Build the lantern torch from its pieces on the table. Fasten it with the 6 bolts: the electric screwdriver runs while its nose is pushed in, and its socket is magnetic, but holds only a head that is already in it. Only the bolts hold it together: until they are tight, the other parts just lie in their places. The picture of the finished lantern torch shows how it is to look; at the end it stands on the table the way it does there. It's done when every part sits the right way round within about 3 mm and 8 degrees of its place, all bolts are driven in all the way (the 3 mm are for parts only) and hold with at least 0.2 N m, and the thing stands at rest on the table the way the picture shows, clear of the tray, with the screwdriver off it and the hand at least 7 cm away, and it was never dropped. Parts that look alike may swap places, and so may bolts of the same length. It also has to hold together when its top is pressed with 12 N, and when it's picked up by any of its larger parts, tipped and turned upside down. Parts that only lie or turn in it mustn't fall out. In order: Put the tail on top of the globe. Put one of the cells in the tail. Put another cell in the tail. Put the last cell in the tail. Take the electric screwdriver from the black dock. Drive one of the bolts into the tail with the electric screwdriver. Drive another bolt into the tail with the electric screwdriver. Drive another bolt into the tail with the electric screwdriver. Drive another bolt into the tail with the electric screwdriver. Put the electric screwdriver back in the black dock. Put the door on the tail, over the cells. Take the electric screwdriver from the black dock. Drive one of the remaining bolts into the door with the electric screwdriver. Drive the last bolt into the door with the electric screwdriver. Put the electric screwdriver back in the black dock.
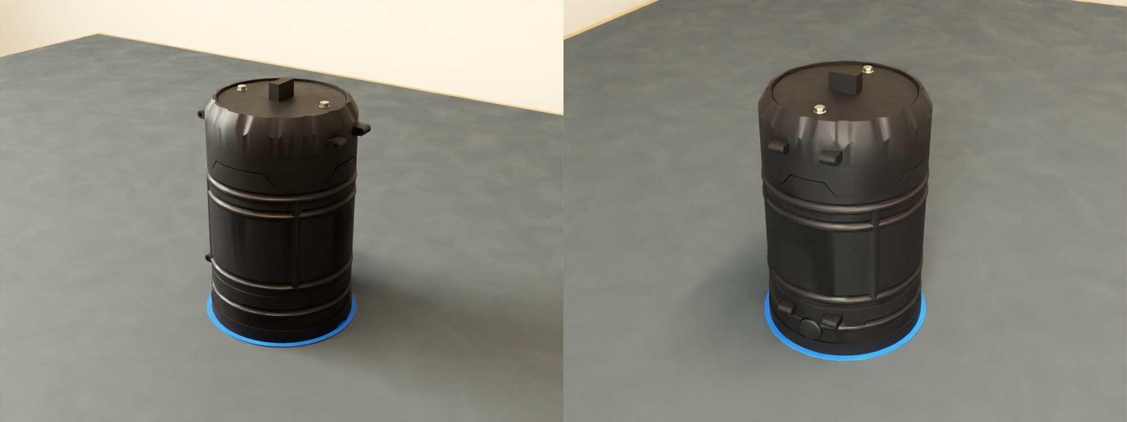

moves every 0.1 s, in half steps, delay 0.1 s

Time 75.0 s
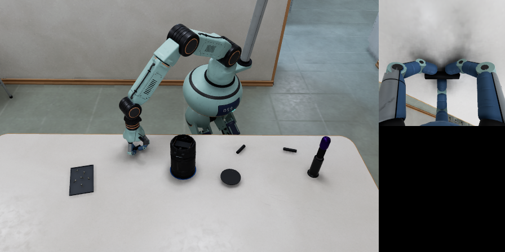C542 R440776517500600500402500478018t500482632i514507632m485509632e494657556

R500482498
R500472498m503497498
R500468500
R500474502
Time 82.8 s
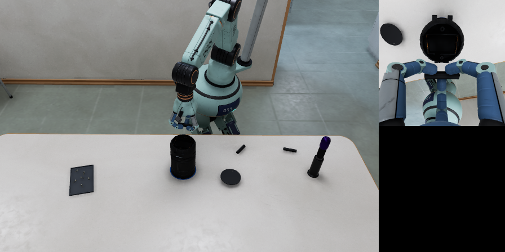C542 R497722497500600500430500571018t500483631i514507632m485508633e535626567

R493550476
R493546484
R496534492
R498522496
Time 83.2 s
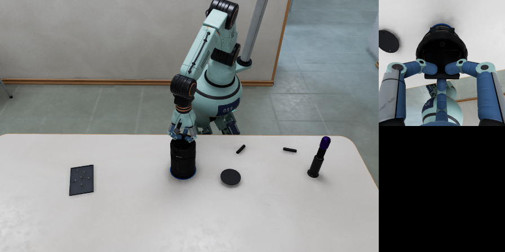C542 R495732492500600500430500571018t500483631i514507632m485508633e532631561

R500512500
hold
hold
hold
hold
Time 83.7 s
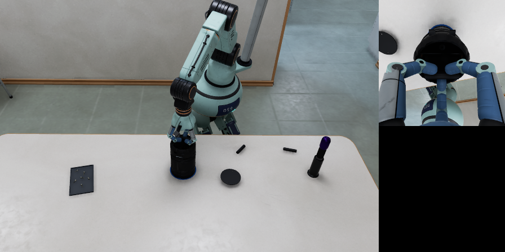C542 R495735492500600500430500571018t500483631i514507632m485508633e532632560

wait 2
R500504500
R500508500
R500508500
R500508500
R502508500
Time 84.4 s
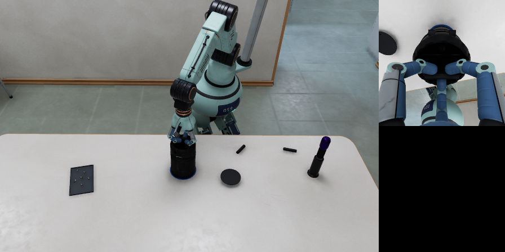C542 R495736492500600500430500571018t500483631i514507632m485508633e531633560

R502508500
R500498500
hold
hold
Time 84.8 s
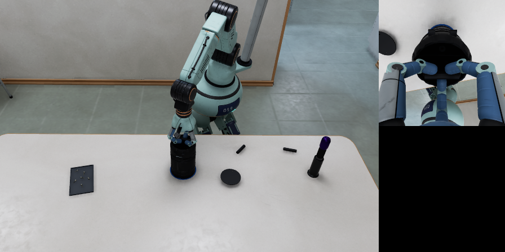C542 R495737492500600500430500571018t500483631i514507632m485508632e531633559

hold
R500500500m503498498
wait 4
Rm502499499
Rt500501500i499500500m501500500
R500496500t500498500i501501500m499501500
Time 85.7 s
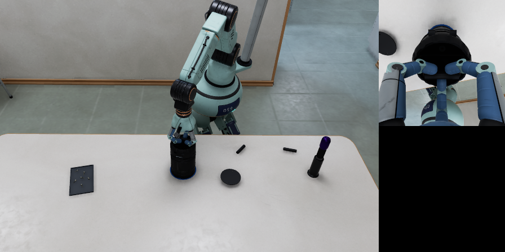C542 R495736492500600500430500571018t500483632i514507632m485509632e531633559

R500488500t500496500i503502500m497502500
R500476500t500499500i501501500m499500500
R500462500t500498500i502501500m498501500
R502454500t500492500i508505500m493504500
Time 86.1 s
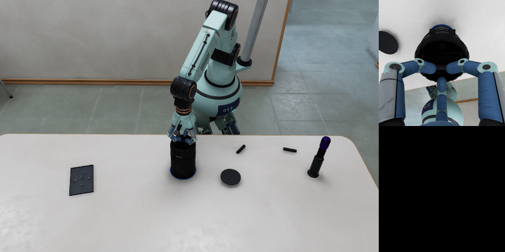C542 R495733492500600500430500571022t500480632i516508632m482510633e532632560

R502460500t500486505i518511510m483510509
R500476500t500480513i522514515m480512514
R498490500t500481514
R500496500m492505506
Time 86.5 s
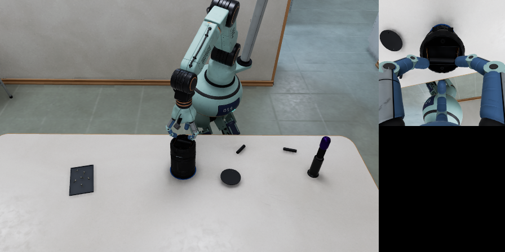C542 R495726492500600500430500571061t500463641i534519643m465520643e533630563

hold
hold
hold
hold
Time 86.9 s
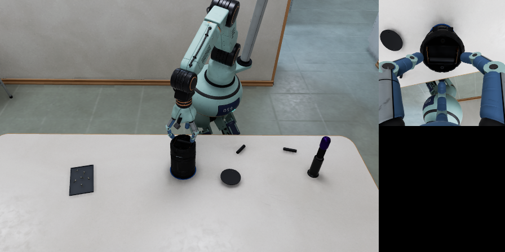C542 R495725492500600500430500571075t500454647i540523647m461523646e533630563

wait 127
R506494502500498500500
R514488507500494500500t500499500i501501500m499501500
R527486513500486500500
R543488520500476500500t500498500i502501500m498501500
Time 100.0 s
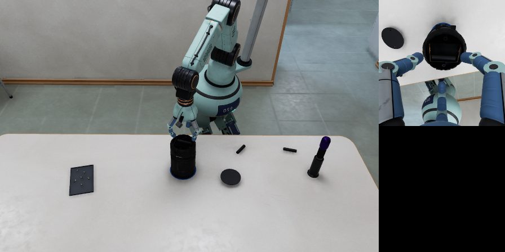C542 R497724493500600500427500569076t500454647i540523647m461523646e534629564

R559492527500466500500m498501500
R569502531502462500500t500497500i502501500m497501500
R575512532502462500500t500498500m498501500
R579520532500464500500t500498500i502501500m498501500
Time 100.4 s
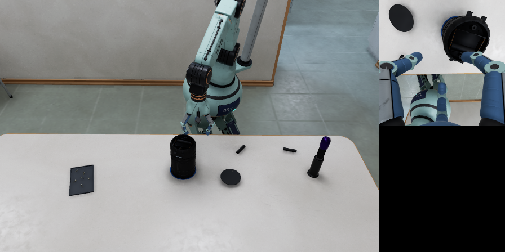C542 R511723499499600500412500548080t500452647i542524647m458524646e541624570

R577524532500466498500i502501500
R577528532500468498500t500498500i502502500m498501500
R573532530500470500500i502501500m498501500
R573536532500470500500t500497500i502501500m498502500
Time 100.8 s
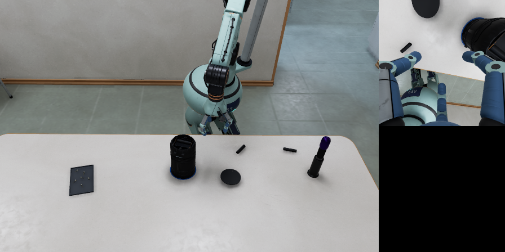C542 R527729506499600500403500525084t500450647i543525647m457525646e547620576

R571538531500470498500t500498500m498501500
R569540531502470498500t500498500i502501500m498501500
R571544529502468498500i501501500
R571546527500468500500
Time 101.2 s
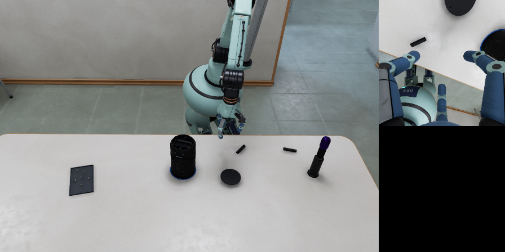C542 R543738513499600500400499502088t500448647i545526647m455526646e552619579

R563548525500466500500
R555548525500466498500
R541544520500468498500
R533540514500472498500
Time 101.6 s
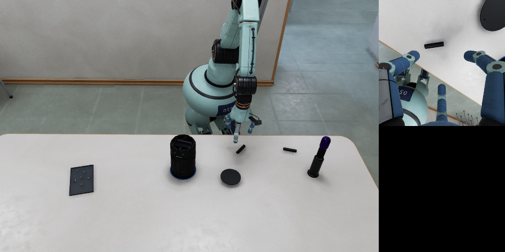C542 R556748518499600500403499476089t500447647i545526647m454526646e556621577

R522532509500480498500
R512526507500484498500
R506518504500490500500
R504510502500496500500
